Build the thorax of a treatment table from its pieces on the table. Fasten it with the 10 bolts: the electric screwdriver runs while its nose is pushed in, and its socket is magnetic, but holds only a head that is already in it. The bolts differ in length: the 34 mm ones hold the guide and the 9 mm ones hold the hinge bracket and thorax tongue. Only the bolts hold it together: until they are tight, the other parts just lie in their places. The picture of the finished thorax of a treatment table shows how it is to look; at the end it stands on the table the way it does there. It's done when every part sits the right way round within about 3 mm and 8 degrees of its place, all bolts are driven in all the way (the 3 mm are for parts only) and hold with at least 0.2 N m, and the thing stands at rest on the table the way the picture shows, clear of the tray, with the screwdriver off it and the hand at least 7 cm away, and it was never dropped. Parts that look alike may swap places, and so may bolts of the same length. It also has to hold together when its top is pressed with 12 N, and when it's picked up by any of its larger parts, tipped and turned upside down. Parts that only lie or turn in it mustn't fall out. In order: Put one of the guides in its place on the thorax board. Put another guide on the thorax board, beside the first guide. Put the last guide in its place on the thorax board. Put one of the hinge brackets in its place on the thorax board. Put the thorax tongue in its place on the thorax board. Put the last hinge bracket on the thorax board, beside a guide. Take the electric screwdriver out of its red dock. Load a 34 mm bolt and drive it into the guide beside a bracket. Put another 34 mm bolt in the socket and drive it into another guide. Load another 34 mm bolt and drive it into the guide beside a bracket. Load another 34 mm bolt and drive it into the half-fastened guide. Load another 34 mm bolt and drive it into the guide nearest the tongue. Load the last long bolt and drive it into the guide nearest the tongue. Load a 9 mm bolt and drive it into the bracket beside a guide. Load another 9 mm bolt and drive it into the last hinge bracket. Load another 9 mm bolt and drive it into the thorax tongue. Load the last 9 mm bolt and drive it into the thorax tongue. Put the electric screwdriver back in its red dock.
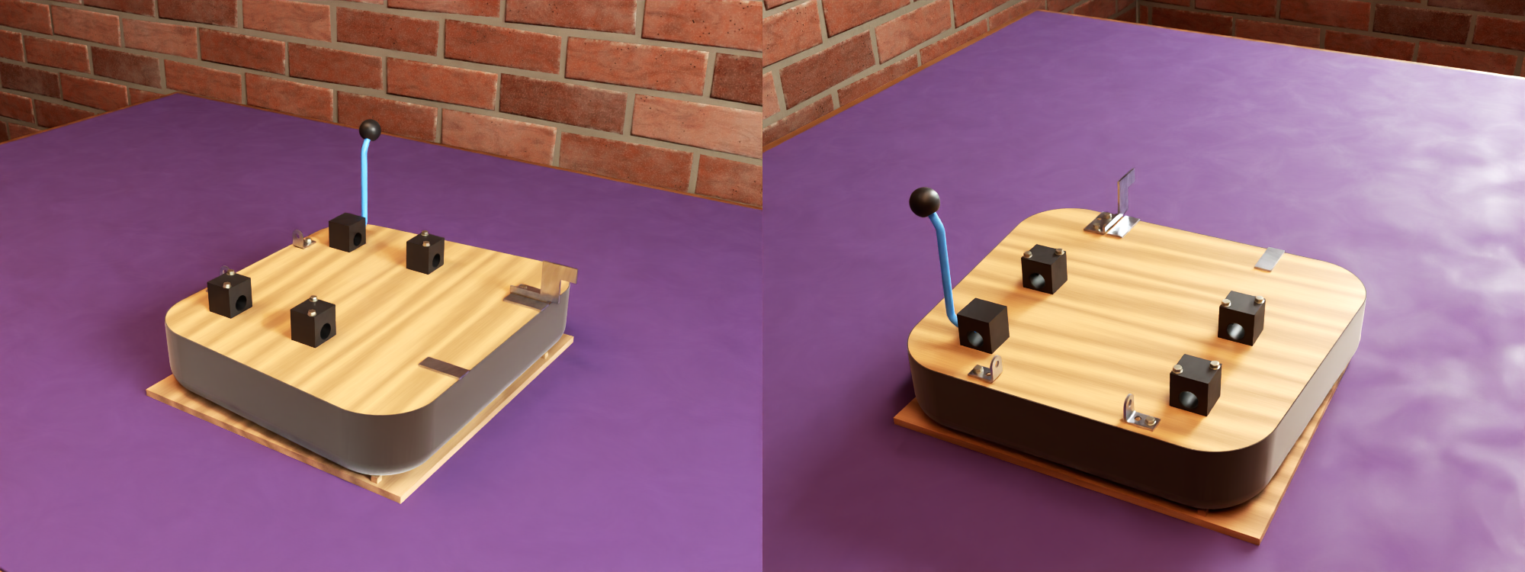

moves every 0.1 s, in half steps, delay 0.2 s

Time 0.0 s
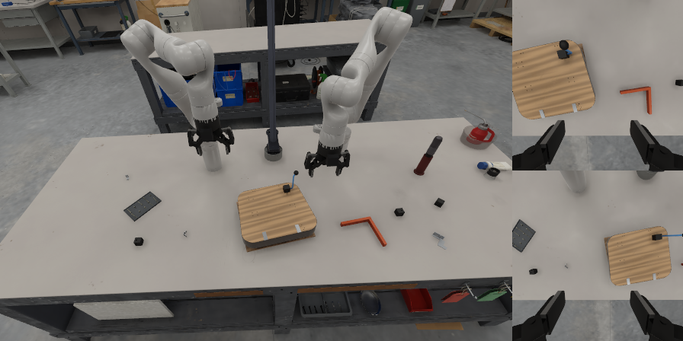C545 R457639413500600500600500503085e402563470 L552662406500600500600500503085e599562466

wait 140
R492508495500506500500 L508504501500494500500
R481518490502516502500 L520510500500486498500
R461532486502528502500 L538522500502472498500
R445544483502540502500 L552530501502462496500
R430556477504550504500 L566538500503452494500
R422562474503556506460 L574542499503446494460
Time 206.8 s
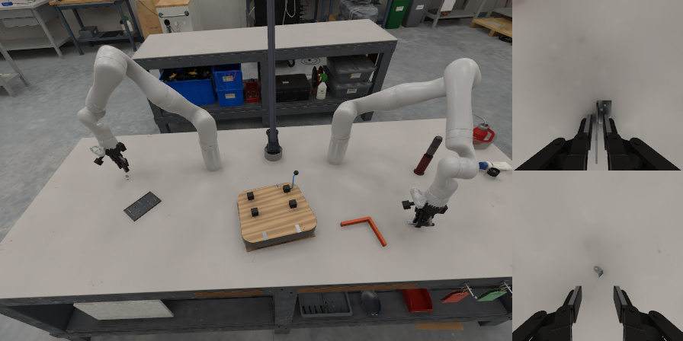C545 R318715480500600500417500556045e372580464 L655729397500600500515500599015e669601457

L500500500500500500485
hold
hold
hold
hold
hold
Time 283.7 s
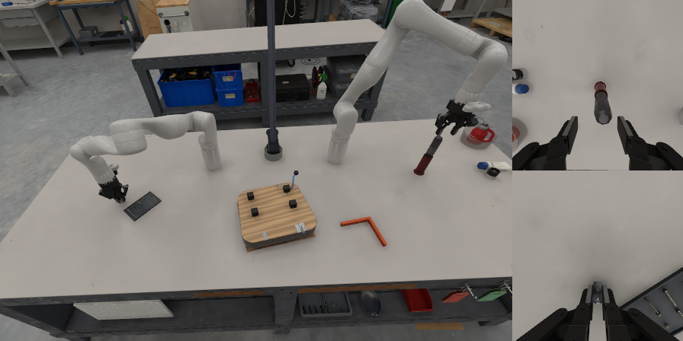C545 R326726437499600500597501524011e393614410 L696671471500600501400500497056e632563507

R532486499500442500500e511420551
R530488501502440500500
R530490499502440500500
R530492497500440500500
R528490497500440500500
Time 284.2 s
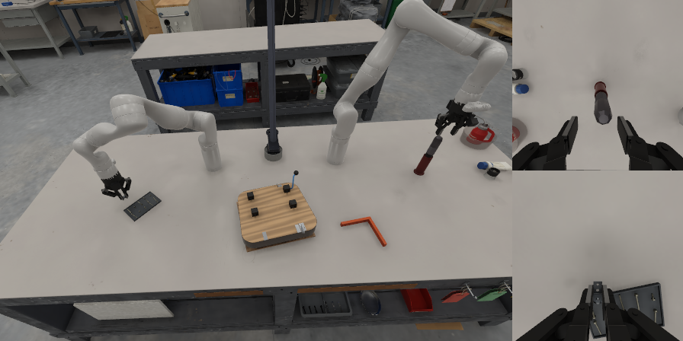C545 R333721437499600500576501565011e397599419 L696671471500600501400500497056e632563507

R530492499500440500500
R530494499500440500500
R530494501500442500500
R530492501500442500500
R532490501500440500500
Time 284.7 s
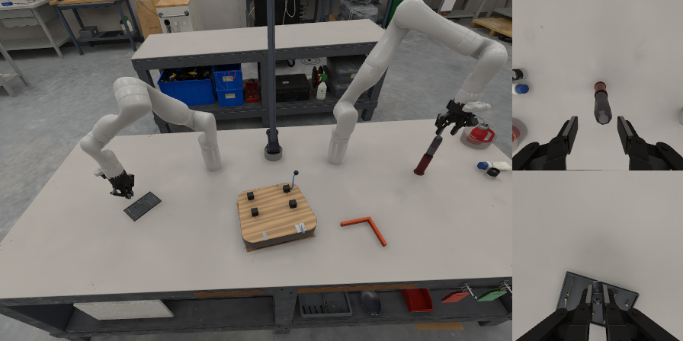C545 R341719437499600500530501595011e401589426 L696671471500600501400500497056e632563507

R534490499500440500500
R532492499500440500500e515474528
R532494503502440500500
R530492501500440500500
R530492499500440500500
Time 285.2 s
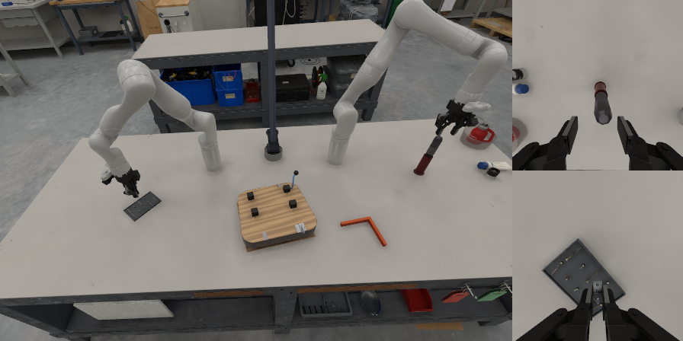C545 R349716437500600499476501597011e404581434 L696671471500600501400500497056e632563507

R528490499500442500500
R530492499500442500500
R528492499500440500500
R528492501502440498500
R530490499500440498500
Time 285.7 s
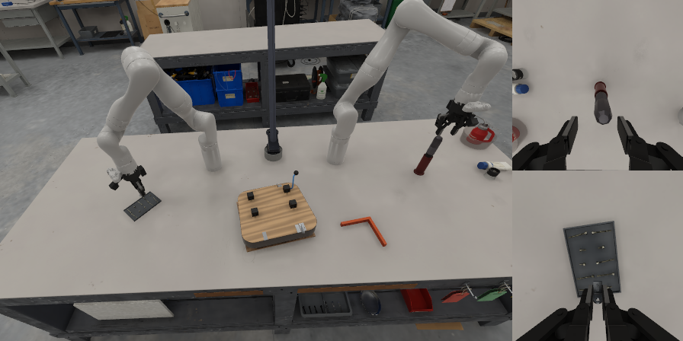C545 R356715437500600499432500573011e407574443 L696671471500600501400500497056e632563507

R530492499500440500500
R530492501500440500500e514484525
R532492501500440500500
R532492499500442500500
R532494499500442500500
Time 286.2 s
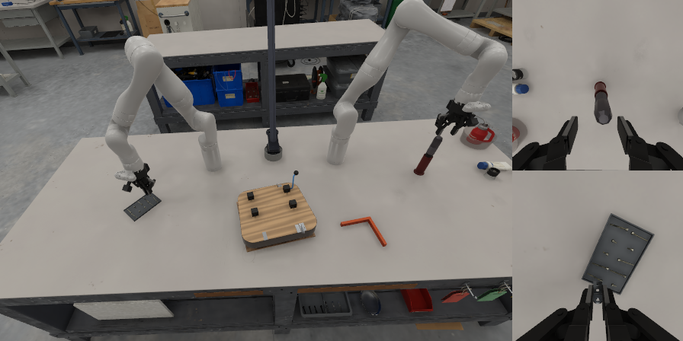C545 R364712437500600500402500520011e409569451 L696671471500600501400500497056e632563507

R528494499500440500500
R528494501500440498500
R528492499500440500500
R532492501500440500500
R532492501500440500500
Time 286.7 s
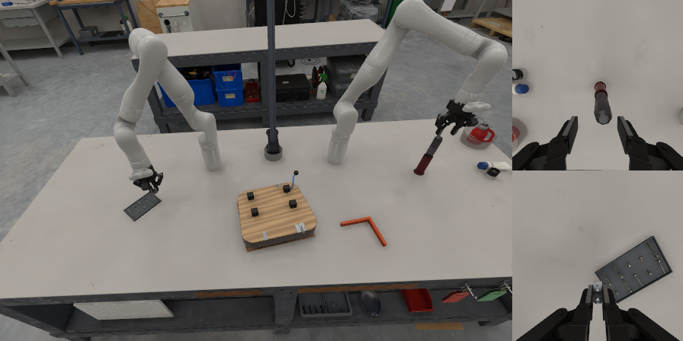C545 R372711437500600500406500466011e411565458 L696671471500600501400500497056e632563507

R528492499502442500500
R528492497502440500500
R530494499500440498500
R530494499500440498500
R530492499500440500500
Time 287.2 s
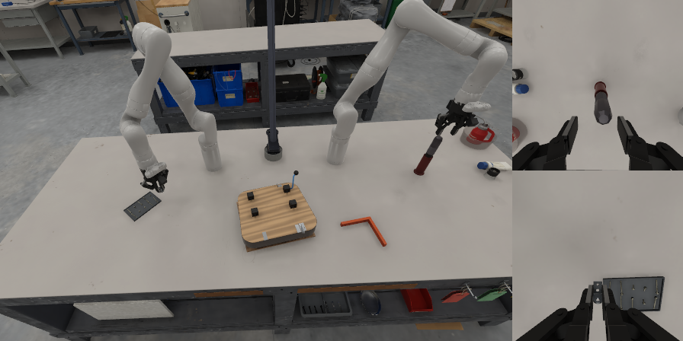C545 R379709437500600500434500425011e413563465 L696671471500600501400500497056e632563507

R532494501500440500500
R532494501500442500500
R532492501500442500500e515494515
R530490499500440500500
R530492501500440500500
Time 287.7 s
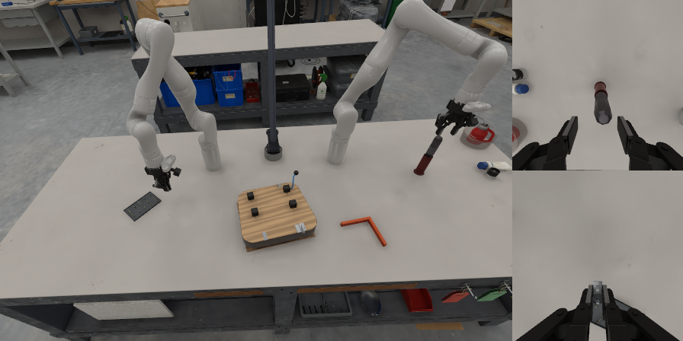C545 R388707436500600500484500401011e415561470 L696671471500600501400500497056e632563507

R532494501502440500500
R534494501500440500500
R536494500500440500500
R540494500500440498500
R542494500502440498500
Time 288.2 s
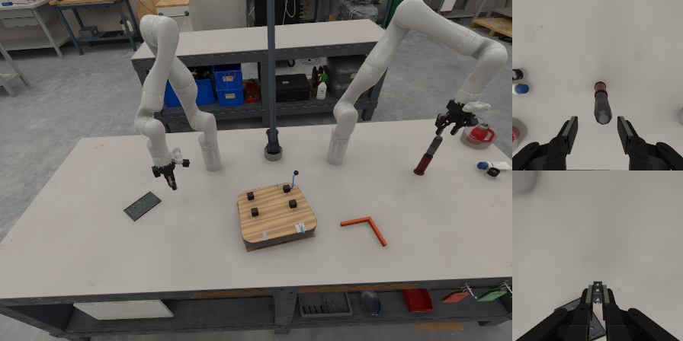C545 R397705436499600500544501410011e418559475 L696671471500600501400501497056e632563507

R544494500500440500500
R546496500500440500500
R550496499500440500500
R554498499500442498500
R556498499500444500500
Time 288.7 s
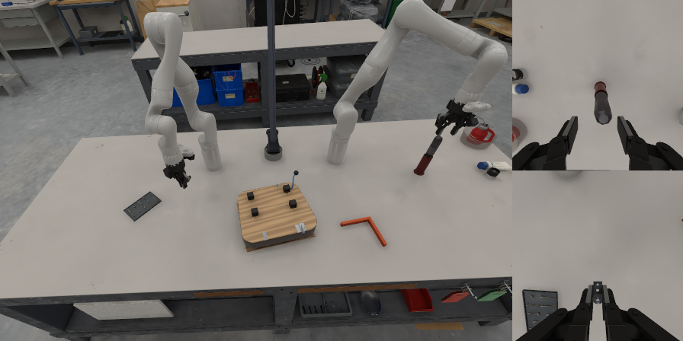C545 R408703437499600500582501443011e420558479 L696671471500600501400501497056e632563507

R556498499500448500500
R558500500500448500500
R560502502500448498500
R566502502502446498500
R570500501500442498500
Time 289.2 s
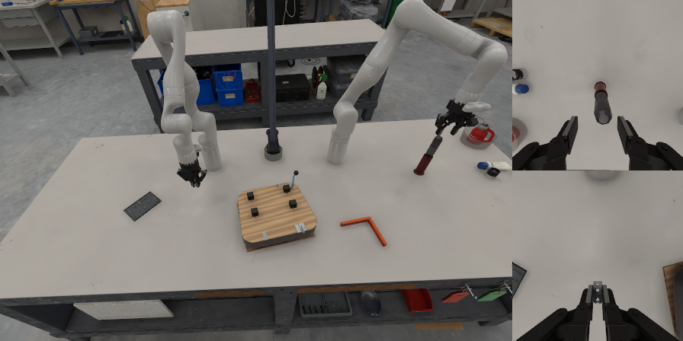C545 R422703436499600500600501491011e422558481 L696671471500600501400501497056e632563507

R574500499500440500500
R574500499500440500500
R576500499500440500500e480512454
R574502501500440498500
R575502497500440498500e486520436
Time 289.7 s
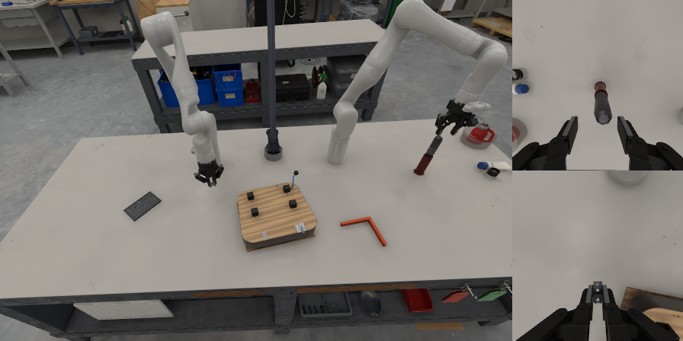C545 R442703437498600500588501547011e418559475 L696671471500600501400500497056e632563507

R573500495502440498500e485526426
R573500495500440500500e488532416
R573502495500440500500e493540407
R573502497500440500500e498550399
R570502499500440500500e497562389
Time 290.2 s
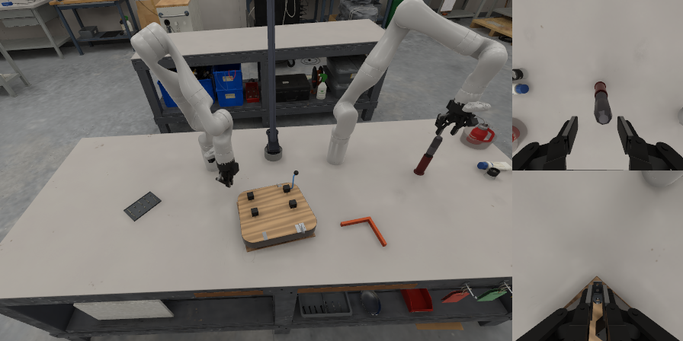C545 R462703436499600500550500587011e414565458 L696671471500600501400501497056e632563507

R568500501500442500500e502578382
R566500500500446500500e508596372
R560502500498454500500e520602381
R550506499498462500500e528602396
R532512501500474500500e525582426
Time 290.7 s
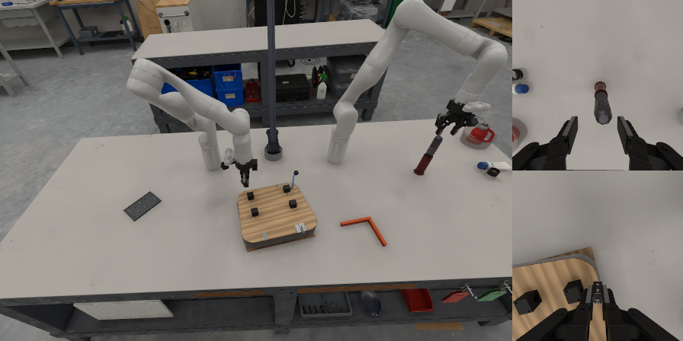C545 R480703436499600500498500600011e413583428 L696671471500600501400501497056e632563507

R512518501e518552456
R502516502
R500506502500500500500
hold
hold
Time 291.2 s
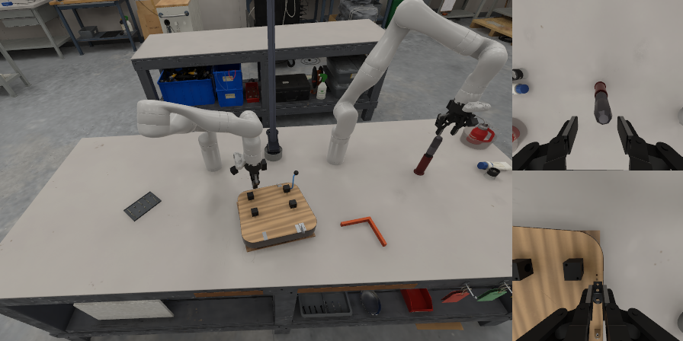C545 R487706436500600500479500598011e417601411 L696671471500600501400501497056e632563507

hold
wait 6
R500500500500498500500
hold
hold
hold
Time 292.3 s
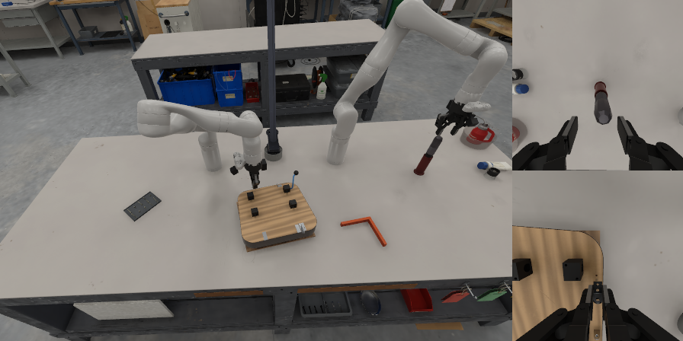C545 R487706436499600500478500597011e417601411 L696671471500600501400500497056e632563507

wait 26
R500504500
R500512500
R500520500
R500524500
R498522500500502502500
R498514500
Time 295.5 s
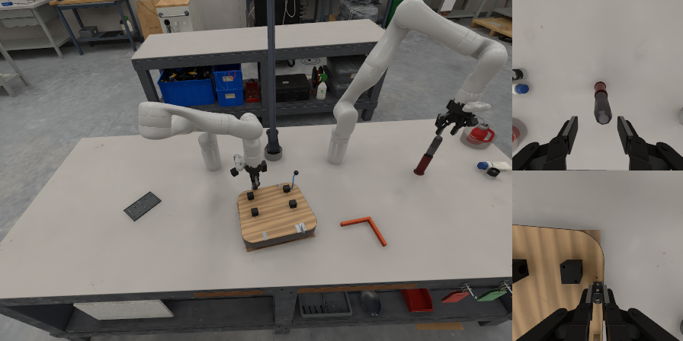C545 R487708436499600500478500597011e418602411 L696671471500600501400500497056e632563507

R500508500
R500506500
R500506500
R500506500
R500504500
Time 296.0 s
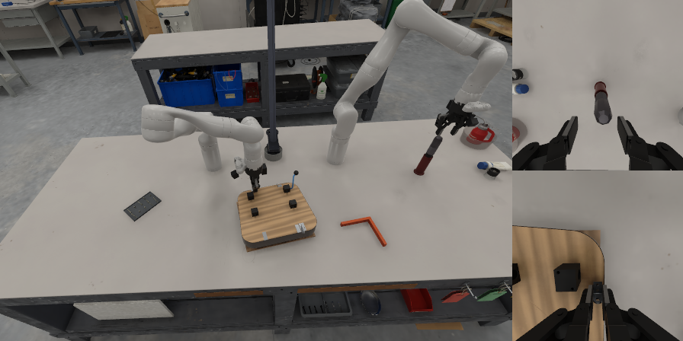C545 R487712436498600500478500598011e420604409 L696671471500600501400500497056e632563507

R500502500
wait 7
R500500504
R500500504500500500515
R500500504500500500508
hold
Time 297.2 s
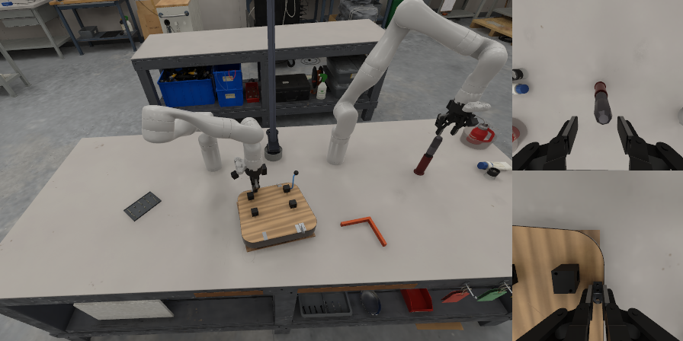C545 R487713437498600500479500598011e420604409 L696671471500600501400500497056e632563507

hold
hold
hold
hold
hold
hold
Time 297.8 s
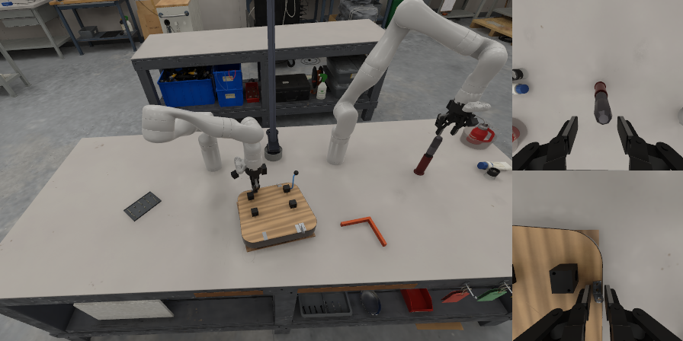C545 R487713437498600500479500598020e420604409 L696671471500600501400500497056e632563507

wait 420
R500498500
R502496500
hold
R500498500
R500498500500500500487
hold
R500500500
hold
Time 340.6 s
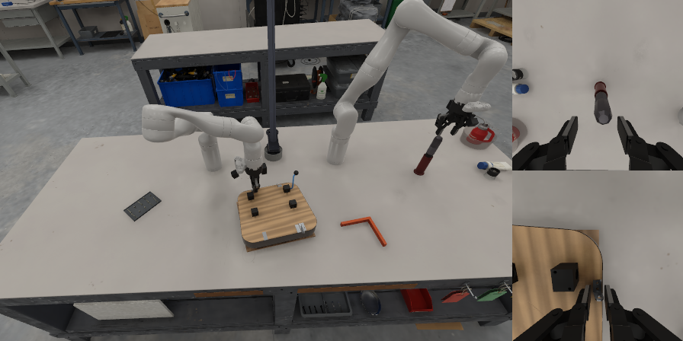C545 R487712437498600500479500598020e420604409 L696671471500600501400500497056e632563507

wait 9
R500498500
R500490500
R502482496
R503482492
R501490492
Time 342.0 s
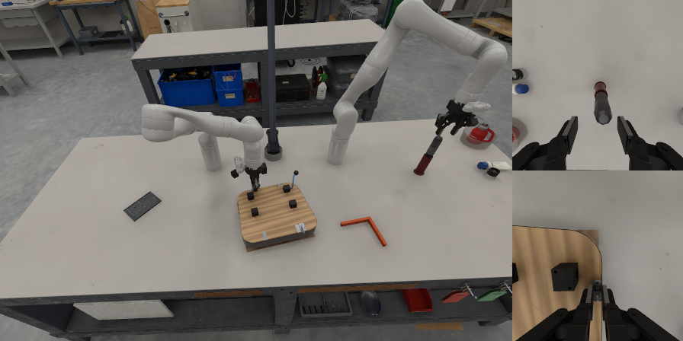C545 R487712437498600500478500598011e420603410 L696671471500600501400500497056e632563507

hold
hold
hold
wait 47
R502504500500498496500e490510495
R502506500501498492500
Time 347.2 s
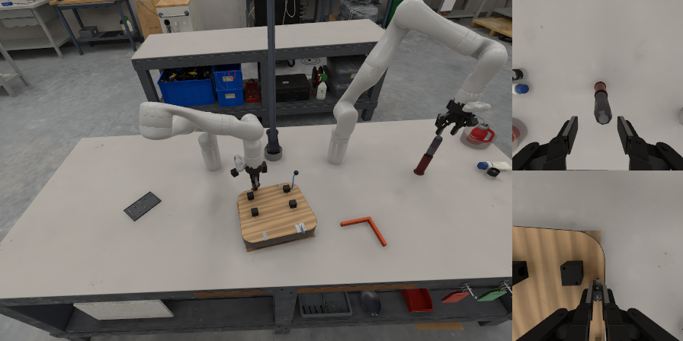C545 R487709436498600500479500598011e419602410 L696671471500600501400500497056e632563507

R500510500501500492500
R500510502503500490500
R500508502503500492500
R500504500501500492500
R502502500500500496500
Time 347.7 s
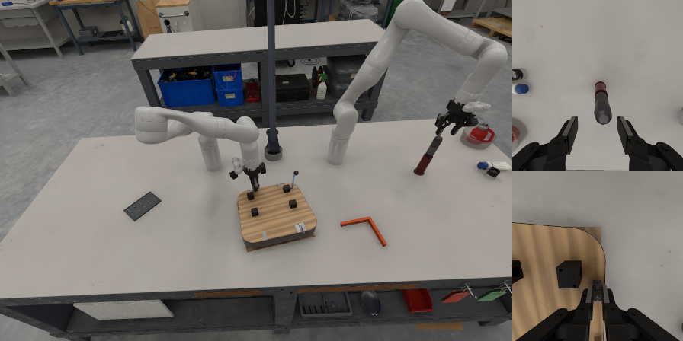C545 R488711436504600501478500597011e415605409 L696671471500600501400500497056e632563507

hold
hold
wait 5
R498502500
R498506500
R498508498
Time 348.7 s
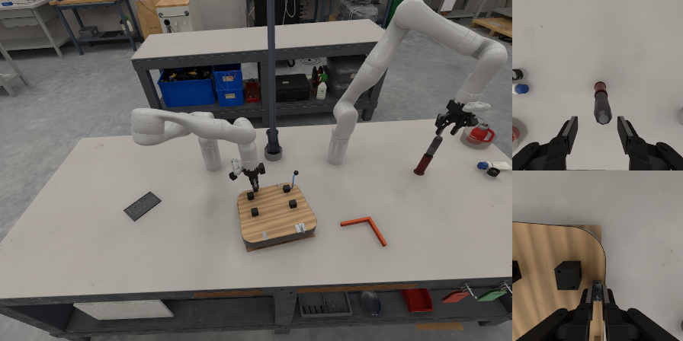C545 R488711436507600502478500598011e412606409 L696671471500600501400500497056e632563507

R500506498
hold
hold
hold
hold
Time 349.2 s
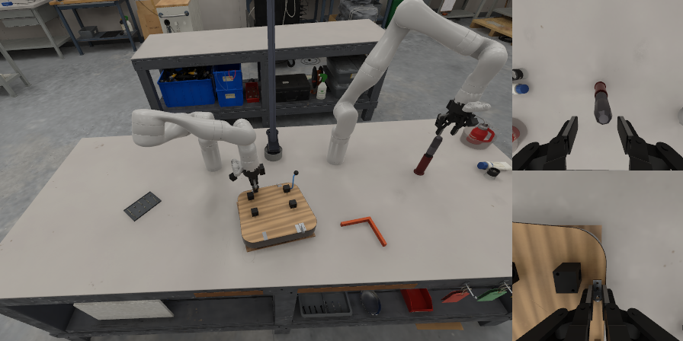C545 R488712436507600502478500597011e412607408 L696671471500600501400500497056e632563507

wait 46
R500502500500500500514
R500502500500500500509
hold
R500500500
hold
R500500500
hold
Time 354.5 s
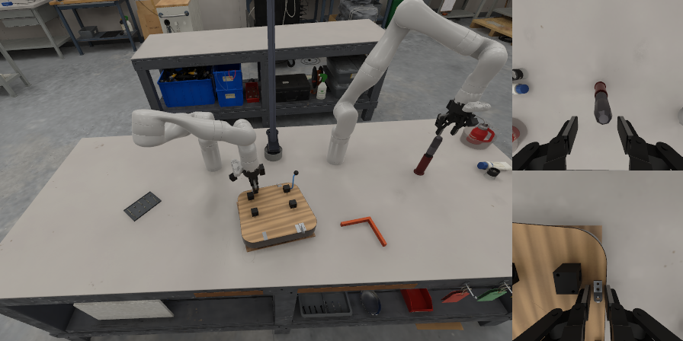C545 R487713436507600502478500598020e412607408 L696671471500600501400500497056e632563507

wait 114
R500498500
R500486500
R500470500
R492458499500510500500
R480450502502524500500
R466464501504540502500
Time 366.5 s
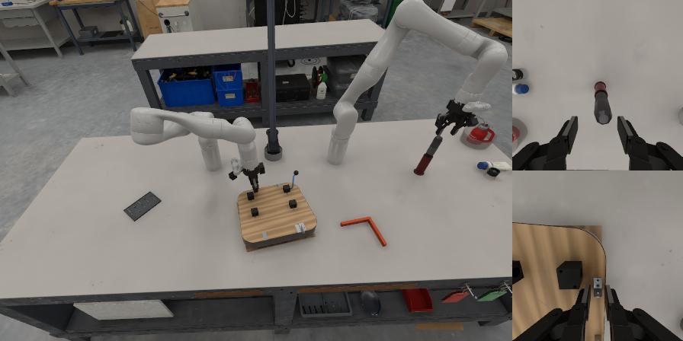C545 R487709436507600502478500598020e411605410 L696671471500600501400500497056e632563507

R456486498504552502500
R448502497504560502500
R446502499506562503491
R446504499506562503500
R446506499504562502500
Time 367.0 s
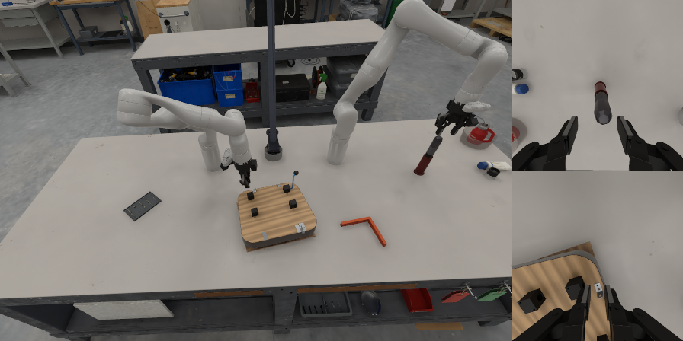C545 R478703436507600501516498599020e401595420 L696671471500600501400500497056e632563507

R446506497504560502500
R446504497504560502500
R446504499504562502500
R446506501504562502500
R445506503504560500500
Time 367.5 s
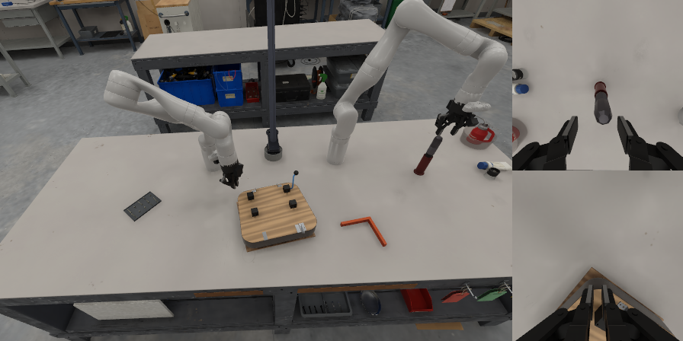C545 R464704435505600501567496574011e390587434 L696671471500600501400500497056e632563507

R448506501502560500500
R450504501502562502500
R450502499504562502500
R448504499504560502500
R448504497502560502500
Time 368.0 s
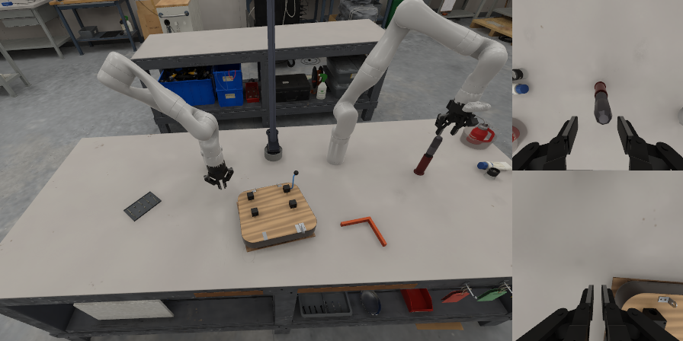C545 R450705435504600501596496526011e385579449 L696671471500600501400500497056e632563507

R450504497502562502500
R448502499502562502500
R446502501502560502500
R444500501502560500500
R438502500502562500500
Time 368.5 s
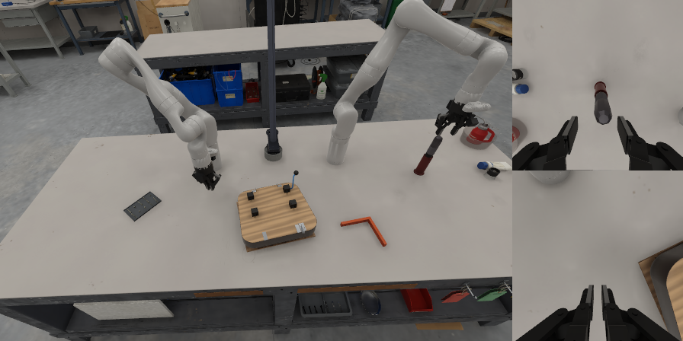C545 R438706434503600501597497475011e383573462 L696671471500600501400500497056e632563507

R432502499502562502500
R428502499502560502500
R424502497500560502500
R418502496500562502500
R410504497502562502500e487500535
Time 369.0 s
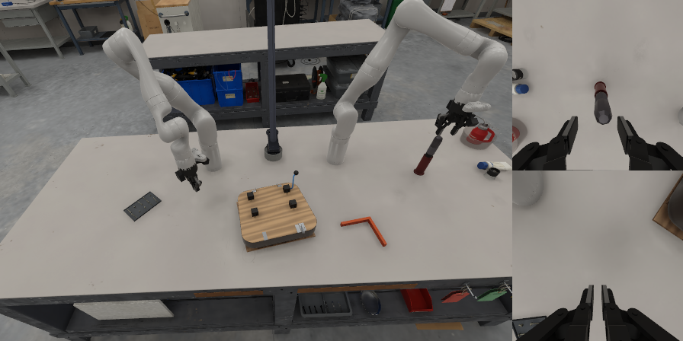C545 R419707434503600502564500423011e383569475 L696671471500600501400500497056e632563507

R402506498502560502500
R398508498500560502500
R394508498500560502500
R388506497502558502500
R386506499502556502500
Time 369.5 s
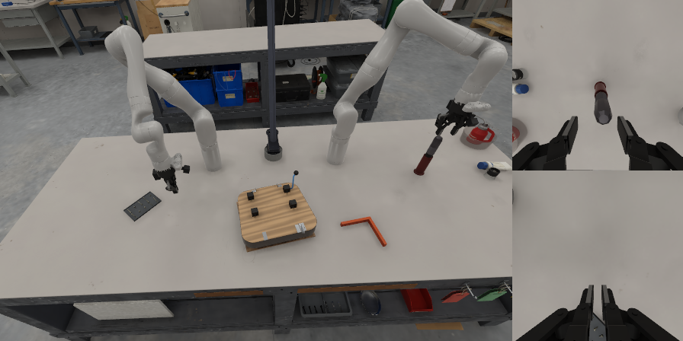C545 R395708433502600501513501401011e379570484 L696671471500600501400500497056e632563507

R387508501500556502500
R393508504500552504500
R399506502500550504500
R414506500500542502500e472518503
R428506499500534502500
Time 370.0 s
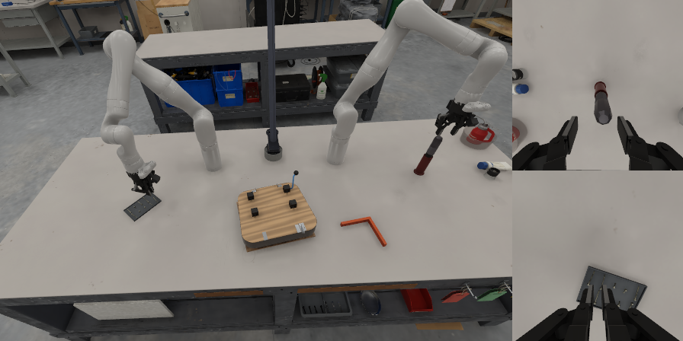C545 R365710434502600501462501408011e372574488 L696671471500600501400500497056e632563507

R450504499500524502500
R468500497500516502500
R486500499
R496500498
hold
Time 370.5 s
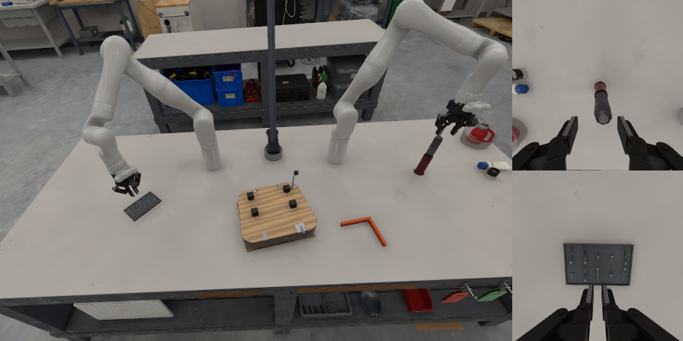C545 R348711434501600500437501422011e367577488 L696671471500600501400500497056e632563507

hold
hold
R500500500500502500500
hold
R500500500500500500500
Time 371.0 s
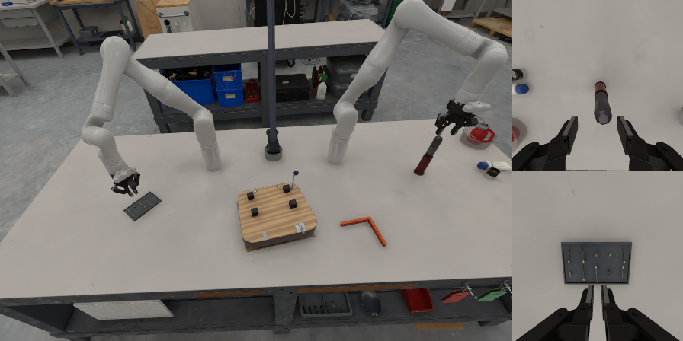C545 R348711434500600500437500423011e367577488 L696671471500600501400500497056e632563507

hold
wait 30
L498502502498496500500e501502508
L496508504498488500500
L493516505498480500500
L491520505498472500500
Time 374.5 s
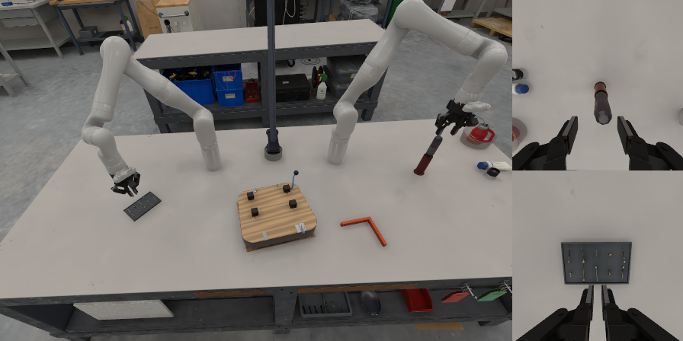C545 R348711434501600500436500423011e367577488 L695671471501600501400501496056e632563508

L489532505500470500500
L493546505498472500500
L494554503498480500500
L497550506500490500500
L496540500
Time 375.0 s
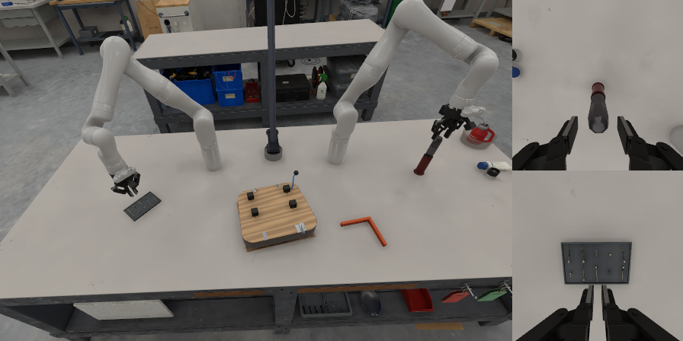C545 R348711434501600500436501423011e367577488 L694678472500600499404500473056e632563507

L500528502
L500514498
hold
hold
hold
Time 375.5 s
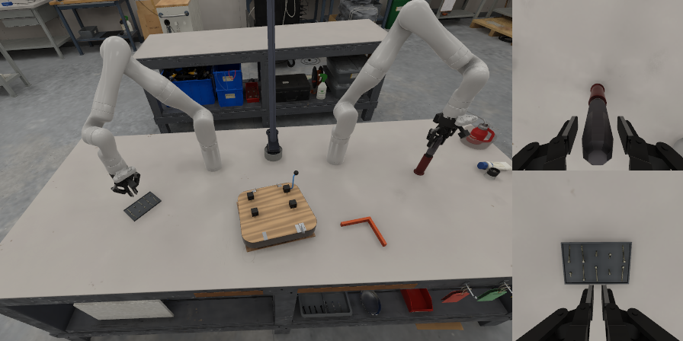C545 R348711434501600500436501423011e367577488 L693687473500600499405500469056e636565507

hold
hold
hold
L500500500500500500464
hold
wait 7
